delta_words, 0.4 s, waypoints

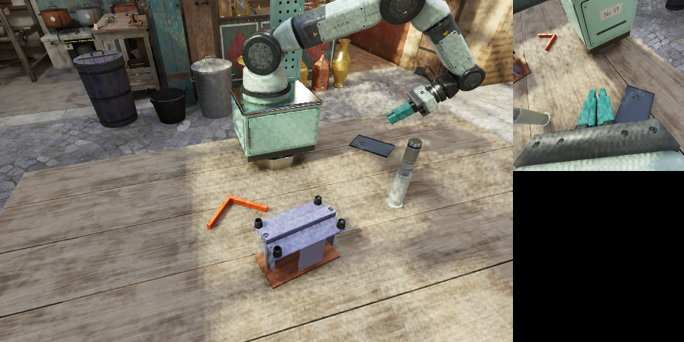R 432 446 864, -77 63 7, 9 0 100, 6. Camera 618, -2 60 80, 100 3 0

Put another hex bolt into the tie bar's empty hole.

R left 24 up 70 near 123 tipnear 1 ccw 1 tipright 15 close 6
